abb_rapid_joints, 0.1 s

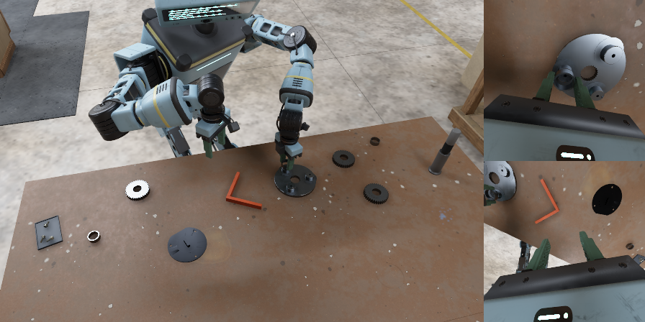R joints 136 50 -82 99 -77 108 -144, 503 -283 285, 0 0 -100, 26 -97 0, 57. L joints 135 -1 -127 70 -60 62 -47, 567 -4 55, 1 0 -100, 96 -27 1, 37. Torso joints 356. Base. Camera 1146 -776 1078, -50 47 -73, 69 72 -1
T_ROB_R: MoveAbsJ [135.8,50.5,-81.9,98.9,-77.0,107.9,-143.8], vmax, fine, tool0;
T_ROB_R: g_MoveTo 57.4;
T_ROB_L: MoveAbsJ [135.3,-1.1,-127.4,70.0,-60.2,61.9,-47.0], vmax, fine, tool0;
T_ROB_L: g_MoveTo 37.3;
Set_torso [356.0];
Set_base [0.0,0.0,0.0];

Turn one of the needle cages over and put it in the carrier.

T_ROB_L: MoveAbsJ [134.7,-1.1,-127.6,69.7,-60.6,61.6,-47.1], vmax, fine, tool0;
T_ROB_L: g_MoveTo 25.4;
